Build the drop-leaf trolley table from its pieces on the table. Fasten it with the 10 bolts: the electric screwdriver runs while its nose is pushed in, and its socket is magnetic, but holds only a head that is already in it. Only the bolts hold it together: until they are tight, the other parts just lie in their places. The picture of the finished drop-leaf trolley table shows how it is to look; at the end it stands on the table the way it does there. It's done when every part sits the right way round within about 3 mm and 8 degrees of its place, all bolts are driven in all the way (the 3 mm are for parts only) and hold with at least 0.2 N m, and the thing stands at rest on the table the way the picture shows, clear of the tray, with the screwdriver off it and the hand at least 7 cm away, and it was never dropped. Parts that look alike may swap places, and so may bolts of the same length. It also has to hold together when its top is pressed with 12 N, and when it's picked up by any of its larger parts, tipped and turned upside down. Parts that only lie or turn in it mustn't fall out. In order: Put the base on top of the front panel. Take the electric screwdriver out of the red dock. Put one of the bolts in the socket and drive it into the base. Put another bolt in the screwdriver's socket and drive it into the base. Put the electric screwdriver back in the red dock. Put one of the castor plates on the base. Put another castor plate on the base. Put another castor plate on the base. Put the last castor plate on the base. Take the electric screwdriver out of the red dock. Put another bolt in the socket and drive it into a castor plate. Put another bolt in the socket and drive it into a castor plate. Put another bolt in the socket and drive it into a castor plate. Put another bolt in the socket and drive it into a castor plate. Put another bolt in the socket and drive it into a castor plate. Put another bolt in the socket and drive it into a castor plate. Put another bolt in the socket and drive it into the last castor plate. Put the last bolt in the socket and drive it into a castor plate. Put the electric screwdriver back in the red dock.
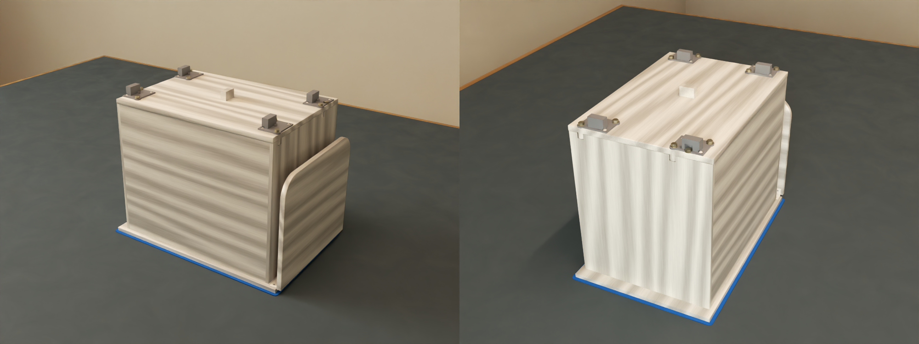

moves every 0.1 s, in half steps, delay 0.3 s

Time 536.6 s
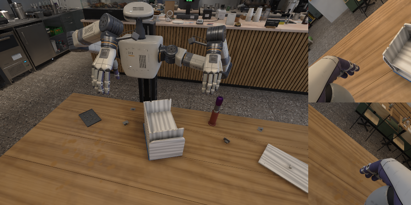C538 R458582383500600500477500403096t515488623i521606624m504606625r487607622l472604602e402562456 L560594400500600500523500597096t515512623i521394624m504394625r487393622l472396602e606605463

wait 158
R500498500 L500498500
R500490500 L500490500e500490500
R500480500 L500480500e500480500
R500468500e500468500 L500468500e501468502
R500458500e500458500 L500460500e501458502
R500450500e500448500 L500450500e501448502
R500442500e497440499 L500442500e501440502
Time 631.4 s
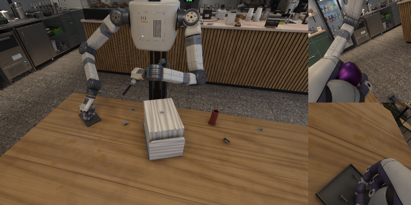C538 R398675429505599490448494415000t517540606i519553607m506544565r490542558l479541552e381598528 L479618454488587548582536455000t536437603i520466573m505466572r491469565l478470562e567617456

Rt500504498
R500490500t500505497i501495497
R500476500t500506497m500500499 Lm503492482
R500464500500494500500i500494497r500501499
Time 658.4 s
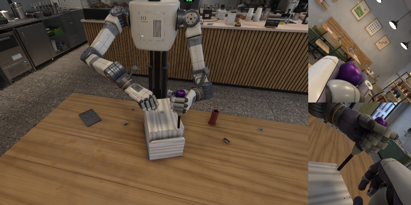C538 R498610373529594482578466448004t518533606i519561608m507544574r490540566l479539560e414584457 L511587365400494498497511599000t537437603i519466573m506466572r491468565l478469562e576620466

Lt497489493m501492483
hold
hold
Lm502492483
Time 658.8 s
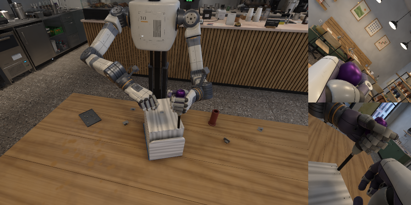C538 R498610373529594482578466448004t518533606i519561608m507544574r490540566l479539560e414584457 L511587365400494498497511599000t536437603i519466573m505466572r490469564l478470562e573621466

Lt497489493i502490481r499490489
Rt500501500i500499500
R492502501t500502499i500498499 L499504498
R481502506500502500500t500505498i500496498m500500498r500500498l500500498 L500492500
R466502512500504500500t501508497i501493497m500500497r500500497l501500497 L500478500
R454500520503506501500t501507497i501494497m500500497 L498464501r499490490
R445500528503508501500t500505498m500500497r500500497l501501497 L498450501497502503500
R435502536503508501500t499494503i499505503m499500502r500500502l500500502 L497448503491508499500
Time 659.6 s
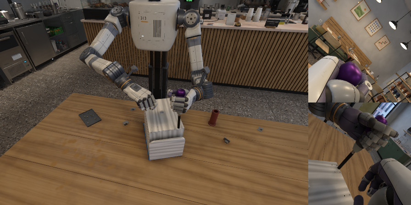C538 R494611374529594481578466447000t518538605i519557606m507544573r490540564l479539558e411585459 L511586365400493498498510599000t536437603i519466573m505466572r491469564l478470562e573621466

R428504540503510501500l500500502e437498546 L495462513485516496500
R422504537504510500500m500500502r500500502l500499503 L490482522479524492500
R421508538504512500500m500500502r499500502 L485498537474528489500
R421510538504512500500l500500501 L480504550473528488500r500490490
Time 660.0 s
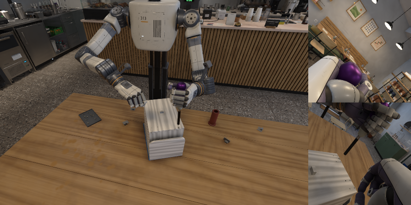C538 R482611381527594481575467442000t518537606i519558607m506544573r491540564l479539558e400586466 L510577366400493504503516599000t536437603i519466573m505466572r491469564l478470562e574619462

R421510538504512500500m500500501r500500501 L473504564473528488500t498489493
R421512540505512502500 L468506572473530488500
R421514538505512502500 L466508578474530489500
R420516536504512500500 L465510580474530489500
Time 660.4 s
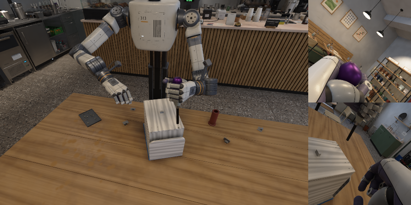C538 R466613388525595482569469435002t518534607i518559608m506544574r490540566l479539559e388585478 L506578376403503523523532592000t536437603i519466573m505466572r491469564l478470562e574618461

R420518536504512500500 L464510583473530488500
R421518538505514502500 L463510586473530488500
R421522540505514502500 L465510582473530488500r499490490
R423524539505514502500e464476559 L469512574473530488500i503490481
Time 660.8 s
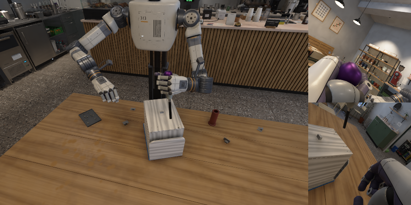C538 R449616396523596482564472428002t518534607i518559608m506544574r490540566l479539559e379583490 L500580393410515541543545578000t536437603i519466573m505466572r491469564l478470562e574619463

R424526537506514499500 L472514566471530488500
R426528536506516499500 L471516560474530489500
R426532536505516502500 L472520557474530489500
R426534536505518502500 L474524557473530488500
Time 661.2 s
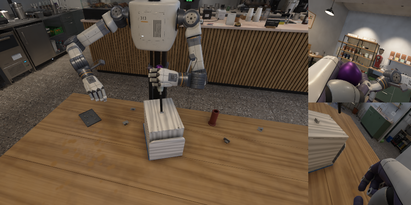C538 R434620404520597484556475421002t518534607i518559608m506544574r490540566l479539559e372579503 L494584409422531554561554558000t537437603i520466573m505466571r491469564l478470562e574619463

R428540535507518501500 L474528557473530488500r498490490
R430544534507518501500 L473530555473530488500
R434548533507520501500 L475532554471530488500l501490489
R434550533508522503500 L477534553471530488500i502490480
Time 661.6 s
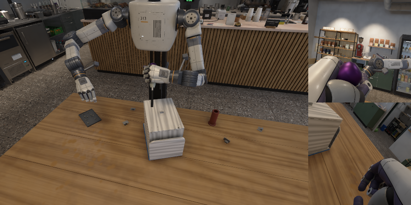C538 R419627411518597485546479414002t518534607i518559608m506544574r490540566l479539559e368575513 L489589421436546562575557534000t537437603i520466573m505466571r491469564l478470562e573618461

R439556530508522503500 L477538553472530490500
R443562529508522503500 L475540554474530489500
R449570524508524503500 L475544554473530488500l500491488
R458574518508526503500 L474548552471528488500
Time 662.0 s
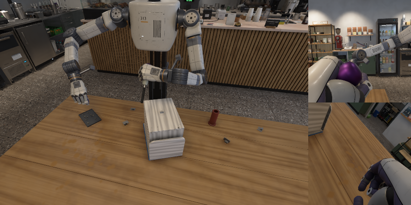C538 R406637417514598488534484407002t518534607i518559608m506544574r490540566l479539559e367573521 L484597432453562563583555507000t537437603i520466573m505466571r491469564l479469562e571618458

R470574515507524501500 L476550550472528490500
R477572512507522501500 L477552549474528489500
R483566507507520501500 L480552545474526489500
R491560504505516502500 L484546539476524491500r499490490l500491489
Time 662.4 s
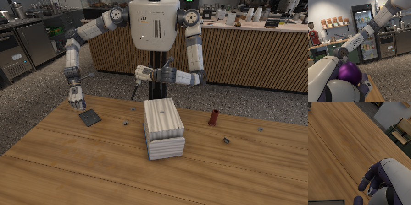C538 R397652421512599491518489402002t518534607i518559608m506544574r490540566l479539559e368576523 L480607442471576558585548480000t537437603i520466573m505466571r491469564l479469562e568617457

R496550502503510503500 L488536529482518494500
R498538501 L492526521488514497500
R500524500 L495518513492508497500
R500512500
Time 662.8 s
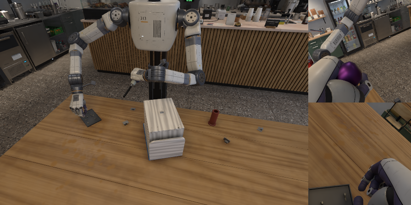C538 R394664422510599494507493400002t518534607i518559608m506544574r490540566l479539559e371583522 L477617449485586549583538460000t537437603i520466573m505466571r491469564l479469562e565617455

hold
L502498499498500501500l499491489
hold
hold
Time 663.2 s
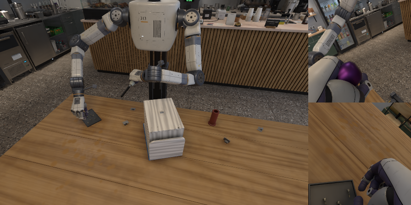C538 R394668422509599494507494400002t518534607i518559608m506544574r490540566l479539559e372585521 L477620451488587547582536455000t537437603i520466573m505466571r491469564l479469562e564617455

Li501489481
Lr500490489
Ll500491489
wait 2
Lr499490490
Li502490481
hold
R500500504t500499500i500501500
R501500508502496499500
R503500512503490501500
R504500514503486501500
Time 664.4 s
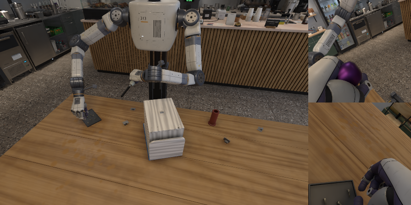C538 R394667423509599494507494400002t518534607i518559608m506544574r490540566l479539559e372585522 L477620451487587547582536455000t536437603i519466573m505466571r491469564l478470562e564617455

R504500515503486501500e491478493 L500498500l500491488
R503498512502490499500
R503500507502494499500
R502500504 Lr498490490
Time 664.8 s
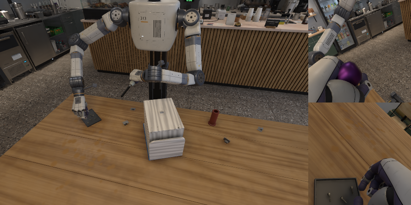C538 R395668425509600497515495401003t517534607i518560608m506544574r490540566l479539559e370582521 L477620451487587547582536455000t536437603i519466573m505466571r491469564l478470562e564617455

hold
hold
hold
Lr499490490
Li503490481l501490489
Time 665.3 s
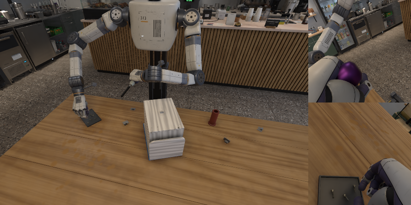C538 R395667426510600498517496402003t517534607i518560608m506544574r490540566l479539559e370580521 L477620451487587547582536455000t537437603i520466573m505466571r491469564l479469562e564617456

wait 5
R503508501500498500500
R507520501 Lr499490490l500491488
R511532500 Li502490481
R508536499 L500498500
R504534500
R503528501 Ll500491489
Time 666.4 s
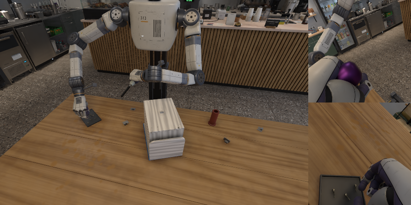C538 R396670426510600498518496402003t517534607i518560608m506544574r490540566l479539559e371582520 L477620451487587547582536455000t537437603i520466573m505466571r491469564l479469562e564617456

R501518502
hold
hold
hold
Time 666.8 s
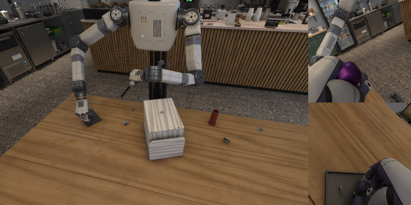C538 R397676426510600498518496402003t517534607i518560608m506544574r490540566l479539559e373585518 L477620451487587547582536455000t537437603i520466573m505466571r491469564l479469562e564617456

hold
R500500500 Ll499491489
R500506500
R500512500
R502512499 Lt497489494
R500510500
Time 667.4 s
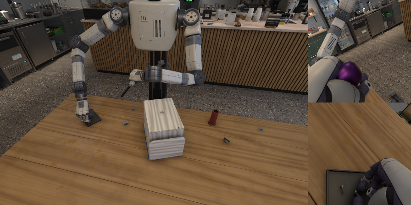C538 R397677426510600498518496402003t517534607i518560608m506544574r490540566l479539559e373586518 L477620451487587547582536455000t537437603i520466573m505466571r491469564l478470562e564617456

R500508500 Lm503492484l500491489
R500506500t500500501
hold
R500504500i499500500
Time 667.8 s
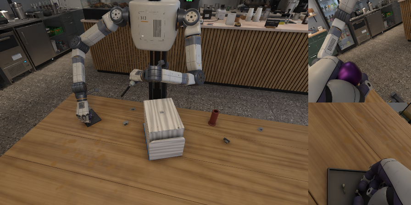C538 R397678426509600498518496402003t517534606i518560608m506544574r490540566l479539559e373586518 L477620451487588547582536455000t537437604i520466573m505466571r491469564l478470562e564617456

Li501489481
Lt497489492
Rt500502500i500498499m500500499r500500499 Lm502492484
Rt501505498i501495498m500500497r500500497l500500497
Rt501506498i501494498 Lt497489493
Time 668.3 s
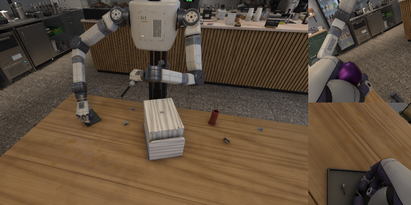C538 R397678426509600498518496402003t517534606i518560608m506544574r490540566l479539559e373586518 L477620451487587547582536455000t536437603i519466573m506466572r491469564l478470562e564617456

Rt500503499i500497499m500500497r500500497l501500497
Rt500503499i500497499m500500497r500500497l501501498 Li502490481
R499502503m500500497l501501498
R498504501t500502499i500497499m500500497r500500497l500500498
Rt500500501i500500501m500500497r500500497l500500498 Ll501491488
